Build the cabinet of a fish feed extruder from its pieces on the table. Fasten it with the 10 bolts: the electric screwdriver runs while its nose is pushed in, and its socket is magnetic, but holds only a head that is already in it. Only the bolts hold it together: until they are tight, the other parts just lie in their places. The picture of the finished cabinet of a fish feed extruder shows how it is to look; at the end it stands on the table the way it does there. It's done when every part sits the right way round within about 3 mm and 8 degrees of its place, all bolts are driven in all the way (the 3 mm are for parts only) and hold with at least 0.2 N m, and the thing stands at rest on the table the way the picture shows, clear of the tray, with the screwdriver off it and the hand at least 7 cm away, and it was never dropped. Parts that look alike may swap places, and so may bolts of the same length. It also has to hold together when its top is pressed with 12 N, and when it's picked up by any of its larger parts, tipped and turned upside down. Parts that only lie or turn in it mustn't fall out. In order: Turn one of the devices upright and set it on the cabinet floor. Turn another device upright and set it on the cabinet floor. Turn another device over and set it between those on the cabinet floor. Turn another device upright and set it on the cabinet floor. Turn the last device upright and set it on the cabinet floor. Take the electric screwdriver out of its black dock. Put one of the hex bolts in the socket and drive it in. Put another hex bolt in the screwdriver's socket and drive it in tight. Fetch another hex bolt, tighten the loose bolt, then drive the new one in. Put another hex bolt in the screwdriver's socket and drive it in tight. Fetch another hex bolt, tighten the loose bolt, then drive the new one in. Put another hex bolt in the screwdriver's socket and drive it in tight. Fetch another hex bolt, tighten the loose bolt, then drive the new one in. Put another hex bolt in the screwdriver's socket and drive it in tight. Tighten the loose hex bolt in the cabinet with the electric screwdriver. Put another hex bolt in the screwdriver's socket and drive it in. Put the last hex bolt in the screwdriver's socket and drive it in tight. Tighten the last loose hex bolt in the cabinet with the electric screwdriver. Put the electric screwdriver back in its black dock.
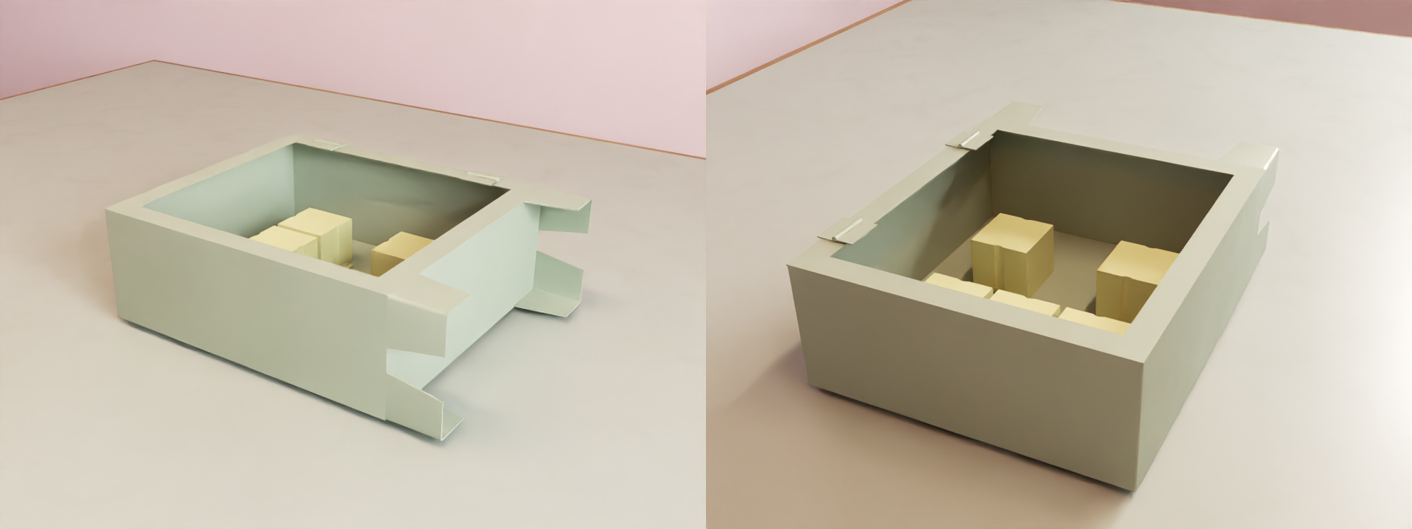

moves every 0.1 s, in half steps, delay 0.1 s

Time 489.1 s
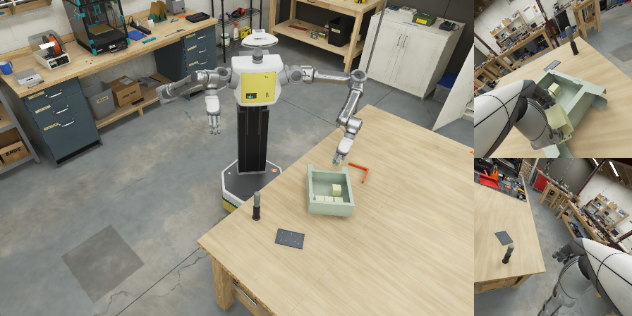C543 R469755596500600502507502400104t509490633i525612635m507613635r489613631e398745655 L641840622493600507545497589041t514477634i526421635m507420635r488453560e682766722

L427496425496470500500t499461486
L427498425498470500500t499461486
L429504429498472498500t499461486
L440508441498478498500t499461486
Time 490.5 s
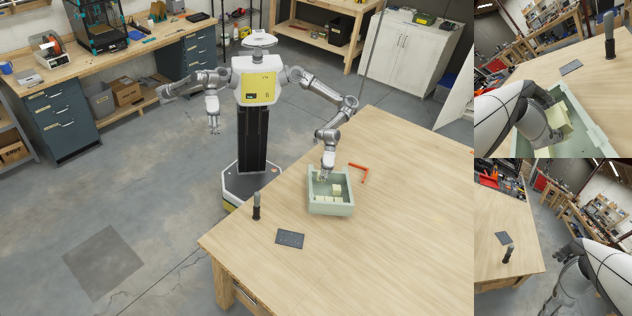C543 R469755596500600502507502400104t509490633i525612635m507613635r489613631e398745655 L616844596491600503513498599040t514477634i526421635m507420635r488453560e669794697

Lt499461486
Lt499461486
Lt499461486
Lt499461486
Lt499461486
Lt499461486
Lt499461486
Lt499461486
Lt499461486
Lt499461486
Lt498461486
Lt498461486
Lt498461486
Lt498461486
Lt498461486
Lt498461486
Lt498461486
Lt498461486
Lt498461486
Lt498461486
Lt498461486
Lt498461486
Lt498461485
Lt498461485
Lt498461485
Lt498461485i498520495
Lt498460485m499521493
Lt498460485
Lt498460485
Lt498460485
Lt498460485
Lt498460485
Lt498460485
Lt498461486
Lt498461486
Lt497461486
Lt497461486
Lt497461486
Lt497461486
Lt497461486
Lt497461486
Lt497461486
Lt497461486
Lt497461486
Lt497461486
Lt497461486
L500498502t497461486
L498504502498498500500t497461486
L498514500498496500500t497461486
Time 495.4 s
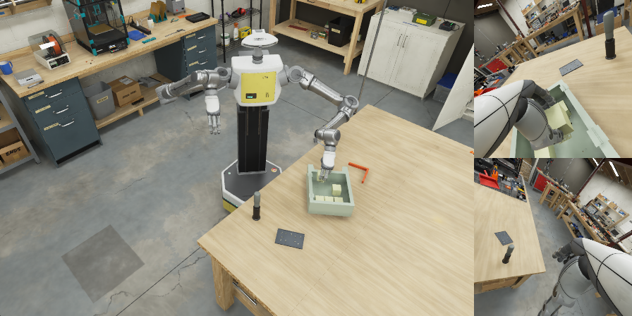C543 R469755596500600502507502400104t509490633i525612635m507613635r489613631e398745655 L616844595491600503513498599040t514477634i526421635m507420635r488453560e669794697

L498528500500496500500t497461486
L500542500500496500500t497461486
L500552502498496500500t497461486
L500558502t497461486
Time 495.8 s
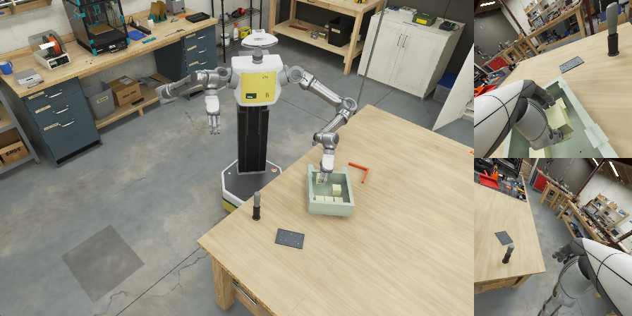C543 R469755596500600502507502400104t509490633i525612635m507613635r489613631e398745655 L616851595491600502510499600040t514477634i526421635m507420635r488453560e667799698

L498558506t497461486m500520493
L500558510t497461486
L500552512t497461485
L501544514t497461486
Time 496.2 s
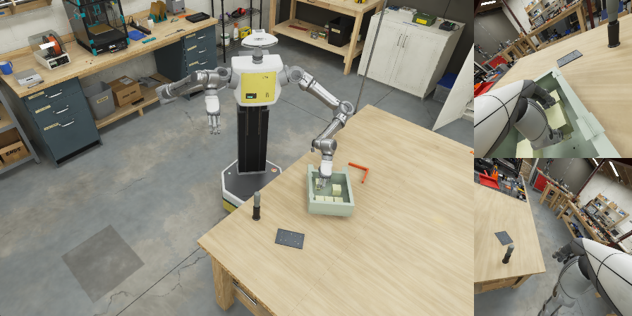C543 R469755596500600502507502400104t509490633i525612635m507613635r489613631e398745655 L616864596491600502509499600040t514477634i527421635m508420635r488453560e664806700

L502534512t497461486i497519495
L500530510t497461486
L500518504t497461486
L500510502t497461486
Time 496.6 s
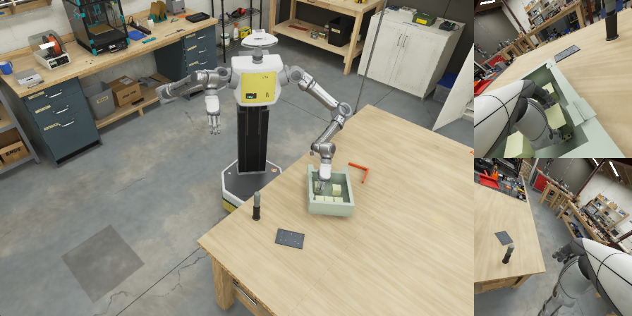C543 R469755596500600502507502400104t509490633i525612635m507613635r489613631e398745655 L616871598491600502509499600040t514477634i526421635m508420635r488453560e662810702

L500504502t497461486
Lt497461486
Lt497461486
Lt497461486
Lt497461486
Lt497461486i498519495
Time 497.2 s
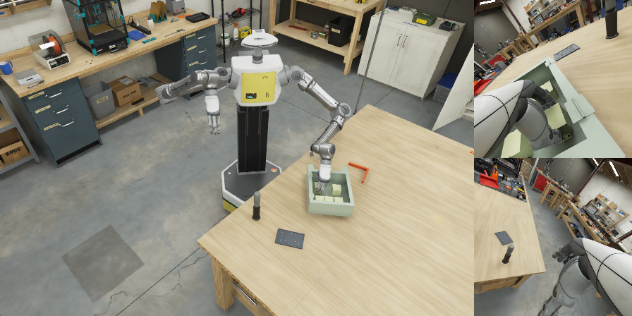C543 R469755596500600502507502400104t509490633i525612635m507613635r489613631e398745655 L616873598491600501509499600040t514477634i526421635m508420635r488453560e662811703

Lt497461486
Lt497461486
Lt497461486
Lt497461486
Lt497461486m498520493
Lt497461486
Lt497461486
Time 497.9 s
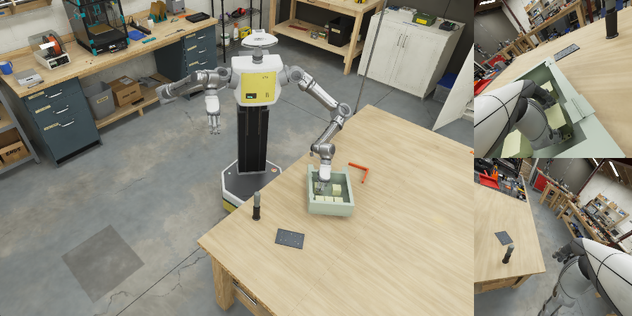C543 R469755596500600502507502400104t509490633i525612635m507613635r489613631e398745655 L616873598491600501509499600040t514477634i527421635m508420635r488453560e662811703

Lt497461486
Lt497461486
Lt497461486
Lt497461486
Lt497461486
Lt497461486
Lt498461486
Lt498461486
Lt498461486
Lt498461486
Lt498461486
Lt498461486
Lt498461486
Lt498461486
Lt498461486
Lt498461486
Lt498461486
Lt498461486
Lt498461486
Lt498461486
Lt498461486
Lt498461486
Lt498461486
Lt498461486
Lt498461486
Lt498461486
Lt498461486
Lt498461486
Lt498461486
Lt498461486
Lt498461486
Lt498461486
Lt498461486
Lt498461486
Lt498461486
Lt498461486
Lt498461486
Lt498461486
Lt499461486
Lt499461486
Lt499461486
Lt499461486
Lt499461486
Lt499461486
Lt499461486
Lt499461486
Lt499461486
Lt499461486
L500498502500498500500t499461486
L502500502t499461486
L502502502500498500500t499461486
L502502502500498500500t499461486
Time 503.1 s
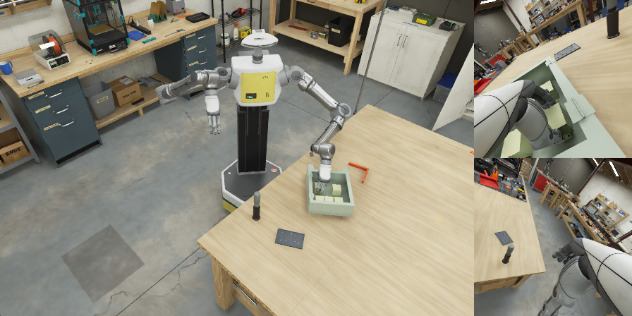C543 R469755596500600502507502400104t509490633i525612635m507613635r489613631e398745655 L616873598491600501508499600040t514477634i527421635m508420635r488453560e662811703

L500502502t499461486
L500504502500498500500t499461486
L500504502t499461486
L500504504t499461486
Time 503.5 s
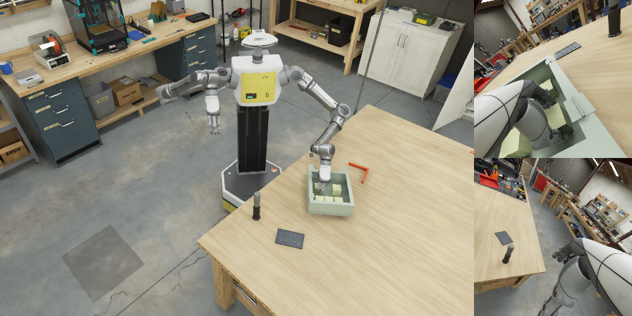C543 R469755596500600502507502400104t509490633i525612635m507613635r489613631e398745655 L616874598491600502507499600040t514477634i527421635m508420635r488453560e661812703

L500502504t499461486
Lt504461485i496522494m498522492
L500502502t504464487
Lt503465488i497520495m499521493
Lt503465488i498518495m500520493
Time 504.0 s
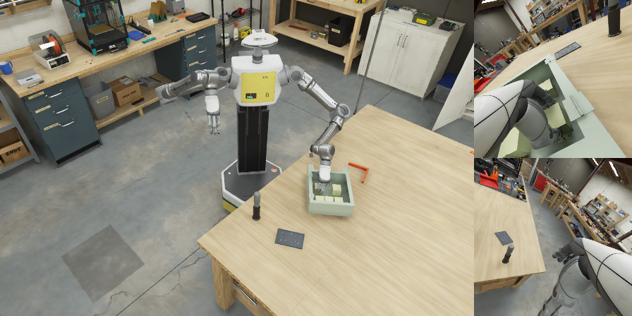C543 R469755597500600502507502400104t509490633i525612635m507613635r489613631e398745655 L616874598491600501507500600035t515474633i525424635m506423635r488453560e661813703

Lt503466489m500519494
Lt503468490i498517496m499518494
L500502504500500500500t503469490
Lt503470491i499516496m499517494
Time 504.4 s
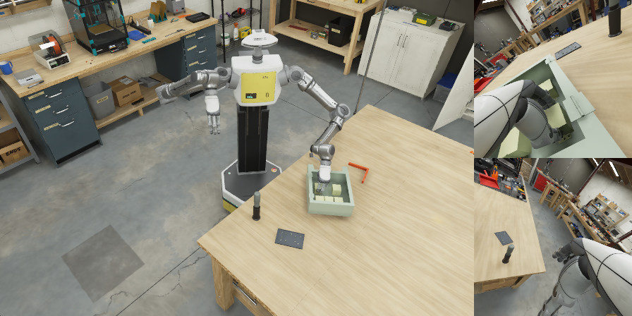C543 R469755596500600502507502400104t509490633i525612635m507613635r489613631e398745655 L616874598491600501507500600035t514475634i525424635m507423635r488453560e661813703

Lt503472492m499516495
Lt502473492i499515496
Lt503473492
Lt503473493
Lt502474493i498514497
Lt502473493
Lt503473493
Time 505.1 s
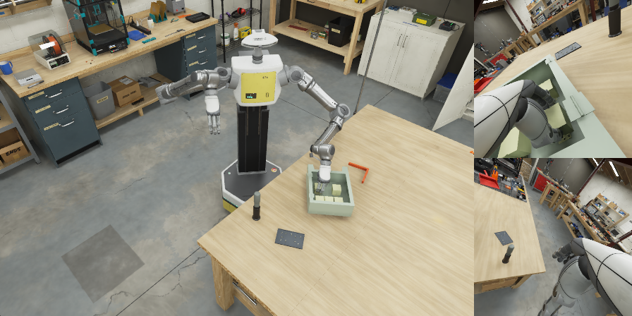C543 R469755596500600502507502400104t509490633i525612635m507613635r489613631e398745655 L616874598491600501507500600036t514476634i526424635m507423636r488453560e661813703

Lt502474492m500515495
Lt502475493
Lt502476494
Lt502475493m499515495
Lt502474493
Lt502475493
Lt502475493
Lt502475493
Lt502475493
Lt502475493
Lt502475493
Lt502475493
Lt502475493
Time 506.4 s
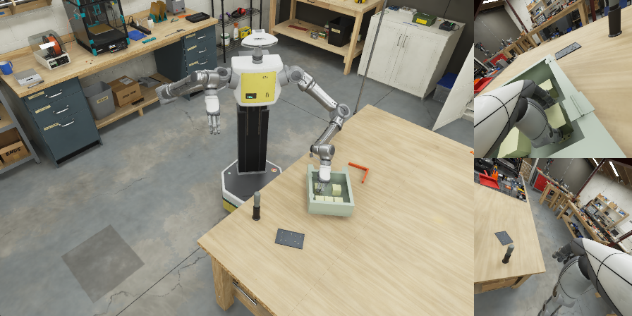C543 R469755596500600502507502400104t509490633i525612635m507613635r489613631e398745655 L616874598491600501507500600036t514476634i526424636m507423636r488453560e661813703

Lt502475493
Lt502474493
Lt503473493
Lt503473493i498515496
Lt502475493
Lt502475493
Lt502475493
Lt502475493
Lt502474493
Lt502474492
Lt503474492
Lt502474493
Lt502473493m499516495
Lt503472492i498516496
Lt502473492
Lt502475493i498515497
Lt502475493i498514497m499515495
Lt502476493
Lt502477494
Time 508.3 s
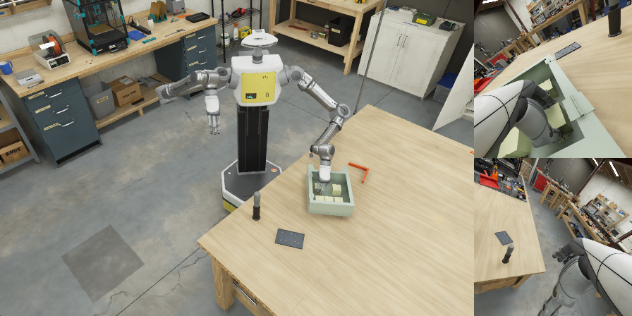C543 R469755596500600502507502400104t509490633i525612635m507613635r489613631e398745655 L616875598491600501507500600035t514475634i526424636m507423636r488453560e661813703

Lt502478495i498513497m500514496
Lt502477494m500514495
Lt502476493i498514496
Lt502476494
Lt502477494
Lt503472492i499516496m499516495
Lt503471492m499517495
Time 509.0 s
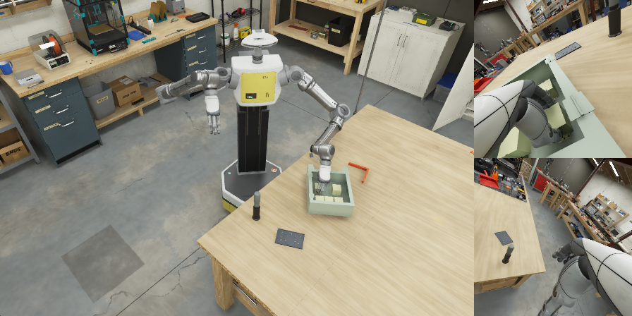C543 R469755596500600502507502400104t509490633i525612635m507613635r489613631e398745655 L616875598491600501507500600035t514475634i525424636m508423636r488453560e661813703

Lt503471491
Lt503471491
Lt502474492i498515496m498516494
Lt502475494i498514497m498515495
Lt502476494
Lt502475494
Lt502477494m500514495
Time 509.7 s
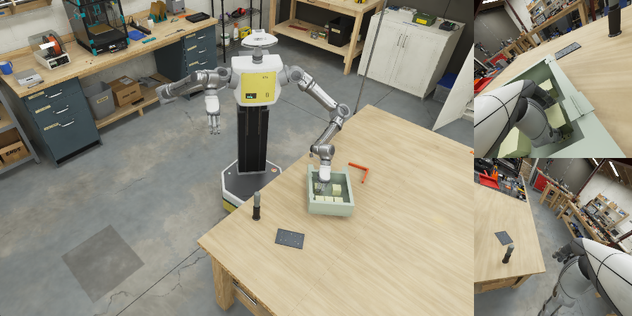C543 R469755596500600502507502400104t509490633i525612635m507613635r489613631e398745655 L616875598491600501507500600035t514475634i526424636m507423636r488453560e661813703

Lt502478495i498513497
Lt502480495i498512497m500513496
Lt502479495
Lt502480495
Lt502479495
Lt502478494i498513497m499514496
Lt502477494i498514497
Lt502477494m499514495
Lt502476494
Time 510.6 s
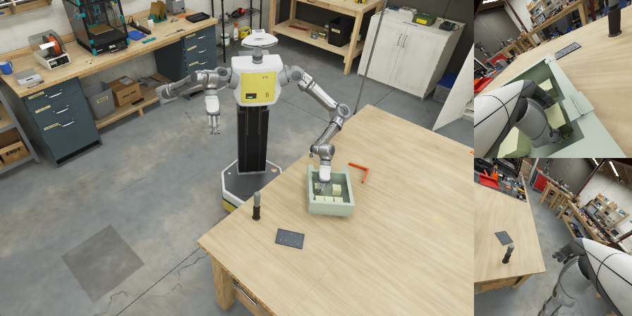C543 R469755596500600502507502400104t509490633i525612635m507613635r489613631e398745655 L616875598491600501507500600036t514476634i525424636m507423636r488453560e661813703

Lt502477494
Lt502477494
Lt502477494
Lt502476493
Lt502477494
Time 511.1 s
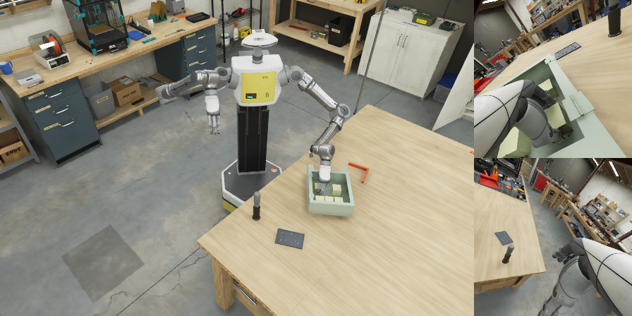C543 R469755596500600502507502400104t509490633i525612635m507613635r489613631e398745655 L616875598491600501507500600035t514475634i525424636m507423636r488453560e661813703

Lt502476494
Lt502476493m500515495
Lt502475493i499515496
Lt502476493
Lt502476493
Lt502475493
Lt503474493m499516495
Lt503473493i498515496
Lt502474493
Lt502474493
Lt502475493m499515495
Lt502476493i498514496
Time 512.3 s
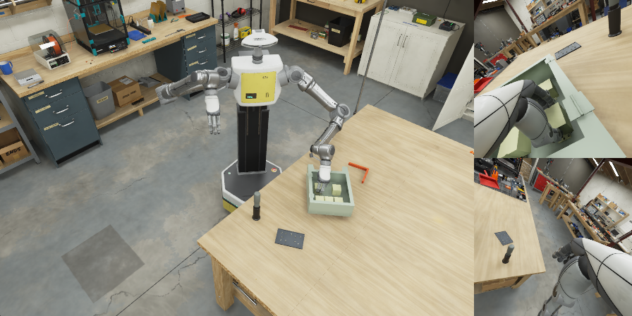C543 R469755596500600502507502400104t509490633i525612635m507613635r489613631e398745655 L616875598491600501507500600035t514475634i526424636m507423636r488453560e661813703

Lt502477494i498514497
Lt502476494
Lt503473492i498515496m499516494
Lt503473492m499516495
Lt502475493i498515496m500515495
Lt502474493
Lt502474493m500516495
Lt502474493m499516495
Lt502475493
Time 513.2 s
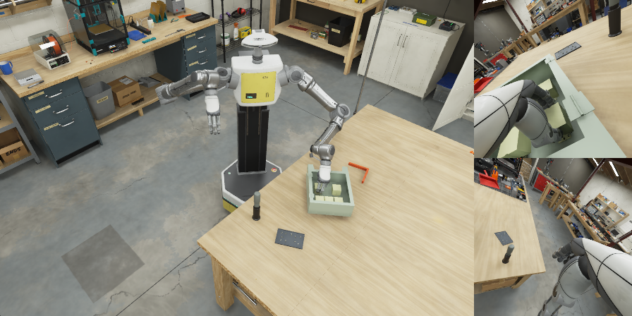C543 R469755596500600502507502400104t509490633i525612635m507613635r489613631e398745655 L616875598491600501507500600035t514475634i526424636m507423636r488453560e661813703

Lt502475493m499515495
Lt502476494i498514497
Lt502476494
Lt502477494
Lt502478494i499513497m499514495
Lt502478495m499513496
Lt502479495
Lt502477494
Lt502479495
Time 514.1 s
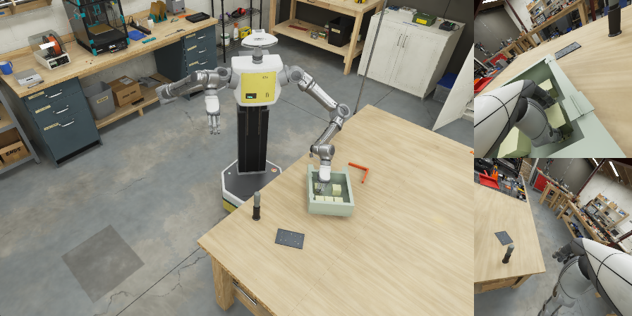C543 R469755596500600502507502400104t509490633i525612635m507613635r489613631e398745655 L616875598491600501507500600035t514475634i526424636m507423636r488453560e661813703

Lt502479495i498512497
Lt502479495
Lt502480495
Lt502478495
Lt502478494i499513497
Lt502478494
Lt502479495
Lt502478494
Lt502477494i498514497m499514495
Lt502477494
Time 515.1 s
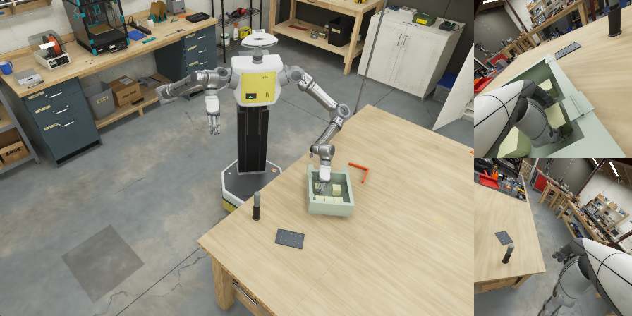C543 R469755596500600502507502400104t509490633i525612635m507613635r489613631e398745655 L616875598491600501507500600035t514475634i526424636m507423636r488453560e661813703

Lt502477494i498513497
Lt502477494
Lt502476494
Lt502476493i498514496
Lt502476494
Lt502476493m499515495
Lt502474493i498515497m499516495
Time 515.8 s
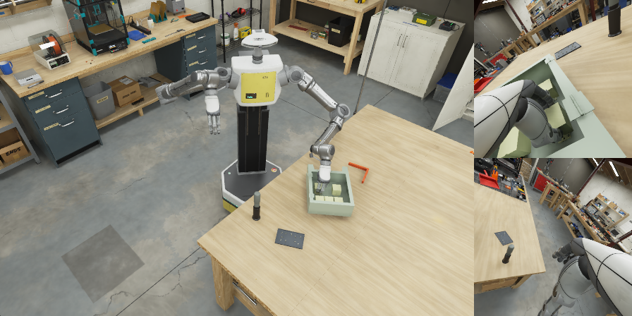C543 R469755596500600502507502400104t509490633i525612635m507613635r489613631e398745655 L616875598491600501507500600035t514475634i526424636m507423636r488453560e661813703

Lt503471491i498516496m499517494
Lt503470491
Lt503473492m500517495
Lt503474493m500516495
Lt502474493i498515496
Lt502475493m499515495
Lt502476494i499514497
Lt502476494
Lt502476494
Lt502476493
Lt502477494i498513496m500514495
Lt502479495i498512497m500513496
Lt502478495i498513497
Lt502475493i498515496m499515495
Lt502475493
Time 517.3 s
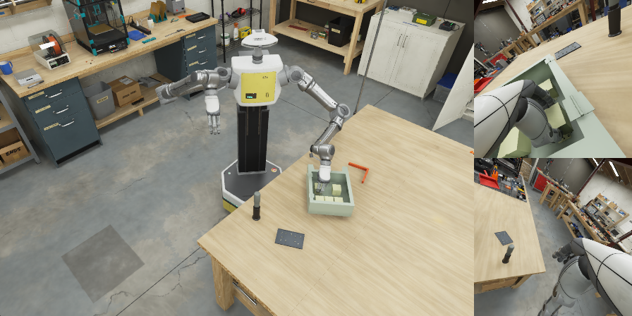C543 R469755596500600502507502400104t509490633i525612635m507613635r489613631e398745655 L616875598491600501507500600035t514475634i526424636m507423636r488453560e661813703

Lt502477494i498514497
Lt502475493m500515495
Lt503474493i499515497m500516495
Lt502474493i499515496
Lt502475493m499515495
Lt502475493i498514496
Lt502477494
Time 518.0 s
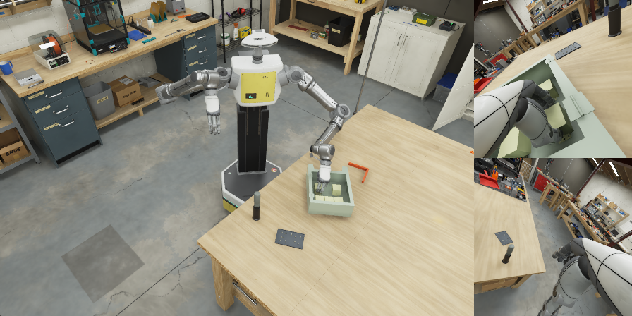C543 R469755596500600502507502400104t509490633i525612635m507613635r489613631e398745655 L616875598491600501507500600035t514475634i526424636m507423636r488453560e661813703

Lt502476494
Lt503473493i498515497m500516495
Lt503472492i498516496m500517494
Lt503472492
Lt503473492i498516496m499516494
Lt503474493i498515496m499516495
Lt502475493
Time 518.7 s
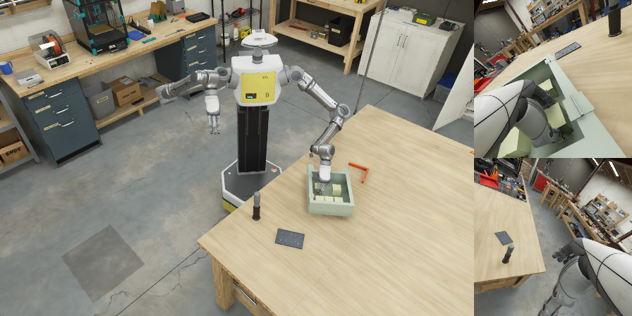C543 R469755596500600502507502400104t509490633i525612635m507613635r489613631e398745655 L616875598491600501507500600035t514475634i526424636m508423636r488453560e661813703

Lt502476493m499515495
Lt502476493
Lt502475493
Lt503472492i499516496m499516494
Lt503471492m499517494
Lt503471492
Lt503472492
Lt503473492
Lt502475493i497515497m499516495
Lt502476493i497514496m499515495
Lt502476494i498514497
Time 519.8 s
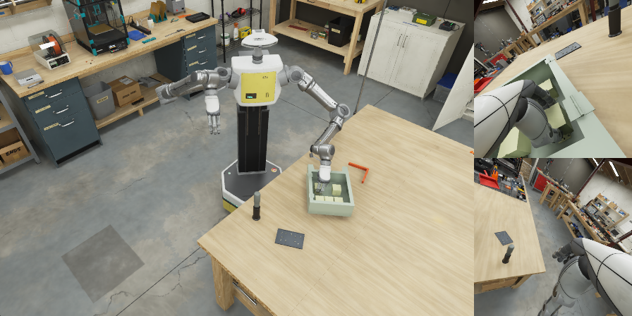C543 R469755596500600502507502400104t509490633i525612635m507613635r489613631e398745655 L616875598491600501507500600035t514475634i526424636m507423636r488453560e661813703

Lt502477494
Lt502477494m499514496
Lt502477494
Lt502477494
Lt502478494i498513496
Lt502478495i498513497m499514496
Lt502478495
Lt502475494i498514497m499515495
Lt502477494m500514495
Lt502478494i499513497
Lt502479495m500513496
Lt502480495i499512497
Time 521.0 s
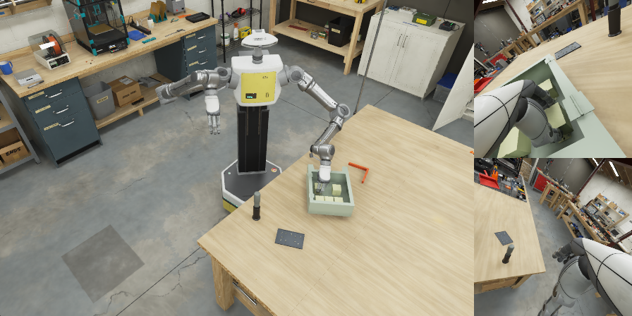C543 R469755596500600502507502400104t509490633i525612635m507613635r489613631e398745655 L616875598491600501507500600035t514475634i526424636m507423636r488453560e661813703

Lt502480495
Lt502480495
Lt502480495
Lt502480495
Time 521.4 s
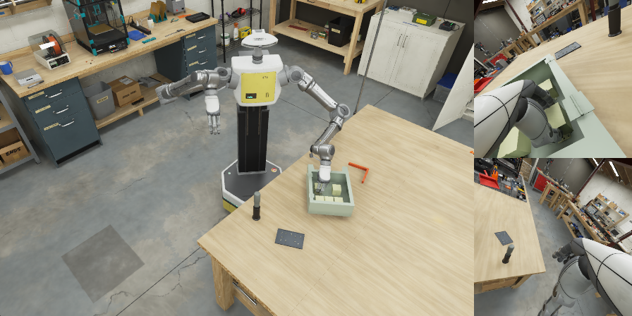C543 R469755596500600502507502400104t509490633i525612635m507613635r489613631e398745655 L616875598491600501507500600036t514476634i526424636m507423636r488453560e661813703

Lt502477494i498513497m499514495
Lt502476494i498514497
Lt502476494m499515495
Lt502476494
Lt502477494m499514495
Lt502477494i498513496
Lt502478494
Lt502479495i498513497
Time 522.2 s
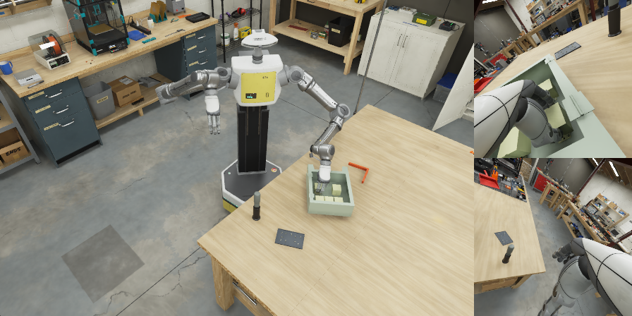C543 R469755596500600502507502400104t509490633i525612635m507613635r489613631e398745655 L616875598491600501507500600035t514475634i526424636m507423636r488453560e661813703

Lt502477494
Lt503473493i498515497m500515495
Lt502474493i498515496m500516495
Lt502474493
Lt502476493i499514496m499515495
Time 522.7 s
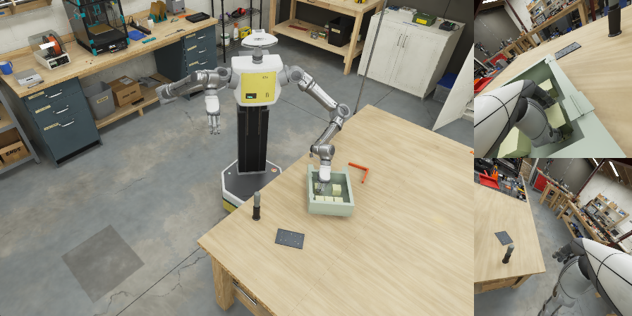C543 R469755596500600502507502400104t509490633i525612635m507613635r489613631e398745655 L616875598491600501507500600035t514475634i526424636m508423636r488453560e661813703

Lt502476494
Lt502477494m499514496
Lt502477494i498513497
Lt502477494
Lt502477494
Lt502477494m499514495
Lt502478494
Lt502478494
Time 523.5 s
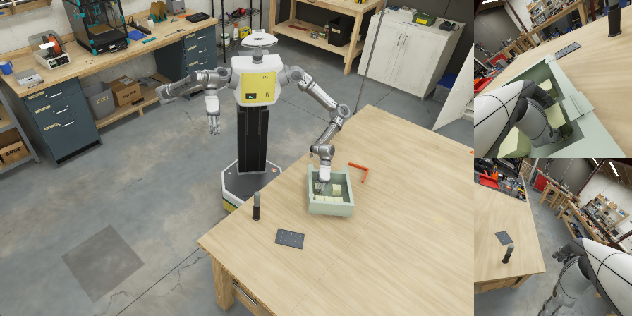C543 R469755596500600502507502400104t509490633i525612635m507613635r489613631e398745655 L616875598491600501507500600035t514475634i526424636m507423636r488453560e661813703

Lt502478494
Lt502477494
Lt503473493i498515496m499516495
Lt503472492i498516496
Lt503473492
Lt503473492i498515496
Lt502474492
Lt502475493
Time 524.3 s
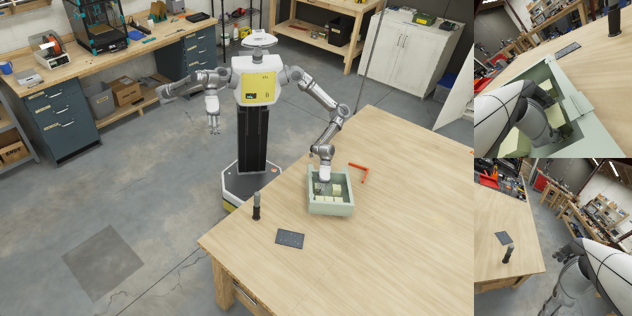C543 R469755596500600502507502400104t509490633i525612635m507613635r489613631e398745655 L616875598491600501507500600035t514474634i525424636m507423636r488453560e661813703

Lt502475493
Lt502474493
Lt502474493
Lt502474493
Lt502474493
Lt502474493
Lt502474493
Lt502475493i499514497m500515495
Lt502476494
Lt502475493i499515497
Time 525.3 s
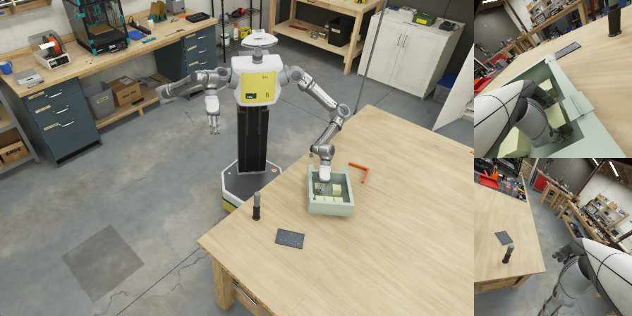C543 R469755596500600502507502400104t509490633i525612635m507613635r489613631e398745655 L616875598491600501507500600035t514475634i526424636m507423636r488453560e661813703

Lt502476494i498514497
Lt502477494m499514495
Lt502478494i498513496
Lt502479495i499513497m499513496
Lt502480495i499512497
Lt502476494i499514497m499514496
Lt502476494
Lt502476494
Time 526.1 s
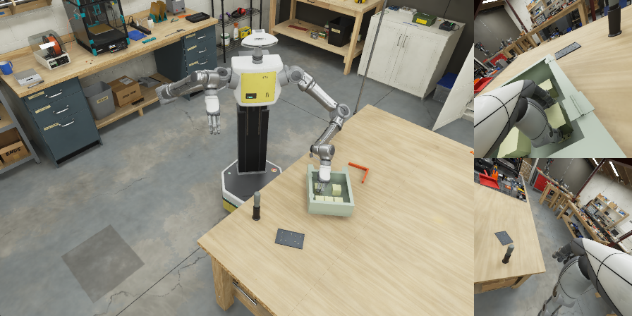C543 R469755596500600502507502400104t509490633i525612635m507613635r489613631e398745655 L616875598491600501507500600036t514475634i526424636m507423636r488453560e661813703

Lt502478494i498513497
Lt502480495i498512497m500513496
Lt502481495
Lt502481496m500512496
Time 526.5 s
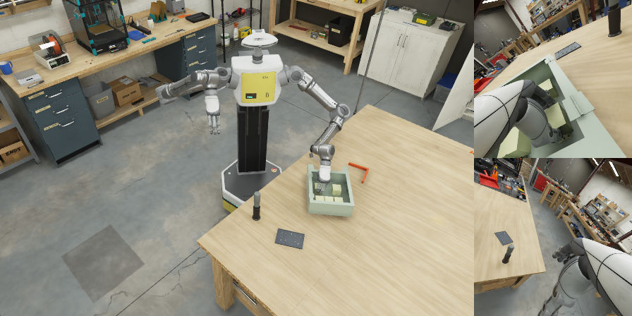C543 R469755596500600502507502400104t509490633i525612635m507613635r489613631e398745655 L616875598491600501507500600036t514475634i526424636m507423636r488453560e661813703

Lt502479495i498513497m499513495
Lt502477494m499514495
Lt502478494
Lt502478494
Lt502478494
Lt502478494
Lt502478494
Lt502478494
Lt502478494
Lt502478494
Lt502478494
Lt502478494
Lt502478494
Lt502478494
Lt502478494
Lt502478494
Lt501478494
Lt501478494
Lt501478494
Lt501478494
Lt501478494
Lt502475493i499514496m499515495
Lt502475493
Lt502475493i498515496
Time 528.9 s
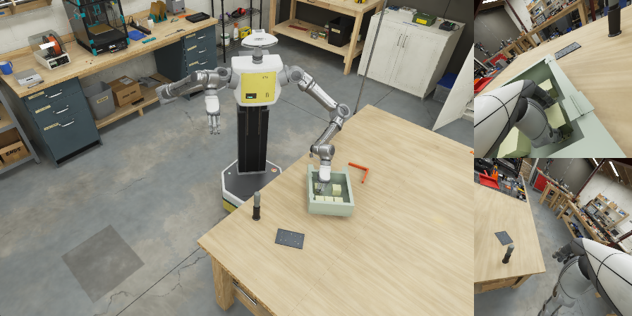C543 R469755596500600502507502400104t509490633i525612635m507613635r489613631e398745655 L616875598491600501507500600035t514475634i526424636m507423636r488453560e661813703

Lt502474493m499516495
Lt503473492
Lt503473492
Lt503473492m499516494
Lt502474493
Lt502474493
Lt502474493
Lt502475493m499516495
Lt502475493m499515495
Lt502475493
Lt502475493
Lt502475493i499514497
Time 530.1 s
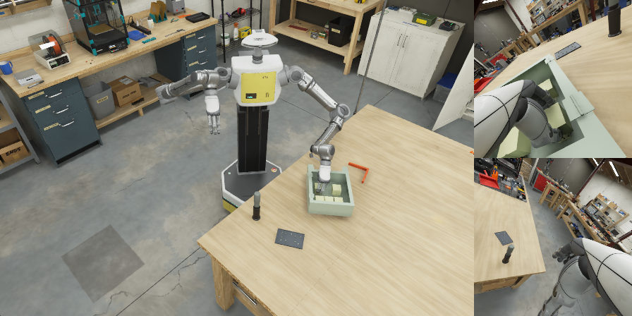C543 R469755596500600502507502400104t509490633i525612635m507613635r489613631e398745655 L616875598491600501507500600035t514475634i525424636m507423636r488453560e661813703

Lt502475493
Lt502474493i499515497
Lt502475493i498515496m500516495
Lt502475493m500515495
Lt502476494i498514496
Lt502476494
Lt502479495i499512497m499513496
Lt501482496i499511498m499512496
Lt501490498i499506499m499507498
Lt500499500i500501500m500501500
Lt500501500i500499500m500499500
Lr500501501
